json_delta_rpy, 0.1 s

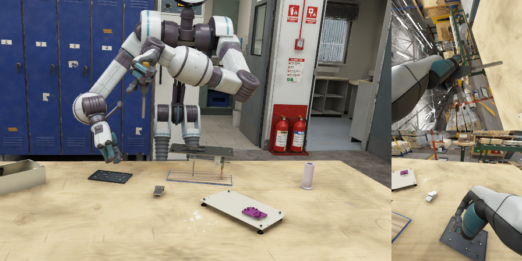R 663 -332 73, 3 47 -88, 98 -19 -7, 0, tips 24 49 133, 28 65 135, 9 55 82. L 792 -208 398, 78 48 -41, -55 83 -8, 0, tips 84 -118 98, 31 -45 93, 8 -44 71. Base. Camera 1966 -312 532, -95 20 -24, 19 98 6

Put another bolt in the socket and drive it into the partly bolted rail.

{"right": {"position": {"x": 9.8, "y": 9.8, "z": 18.4}, "rotation": {"roll": 7.0, "pitch": -0.2, "yaw": 1.5}}}
